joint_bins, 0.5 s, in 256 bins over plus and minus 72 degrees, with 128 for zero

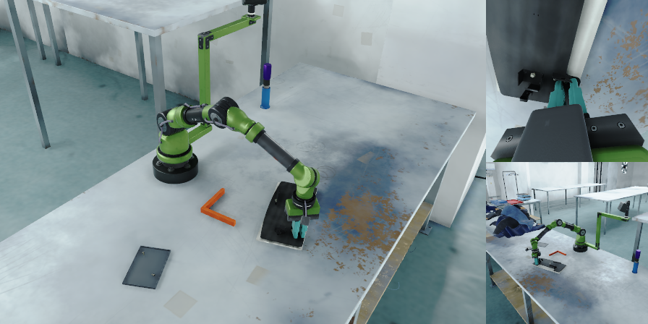R joints 13 57 17 61 -36 76 -152, 554 -41 28, -2 2 -100, 73 68 0, 12. Camera 996 -1009 1005, -47 68 -56, 81 58 3

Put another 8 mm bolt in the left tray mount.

128 126 128 127 127 132 126 87
